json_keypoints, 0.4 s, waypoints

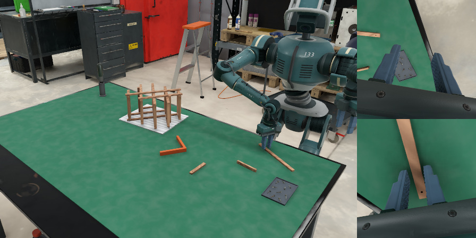R 354 15 23, 0 0 -100, 89 -45 0, 22. L 438 340 273, 0 0 -100, 55 83 0, 46. Base. Camera 1643 535 821, -69 -58 -44, -65 76 1
{"right": {"points": [354.1, 14.6, 142.7, 335.4, 24.4, 22.7, 373.0, 5.4, 22.6]}, "left": {"points": [438.2, 339.5, 392.7, 456.4, 367.2, 272.7, 419.7, 312.1, 272.7]}, "base": [0.0, 0.0, 0.000]}

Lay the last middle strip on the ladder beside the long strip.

{"right": {"points": [353.6, 14.1, 133.4, 334.9, 24.0, 13.5, 372.5, 4.9, 13.4]}, "left": {"points": [438.3, 339.4, 392.9, 456.3, 367.1, 272.9, 419.8, 311.9, 272.9]}, "base": [0.0, -0.1, 0.000]}
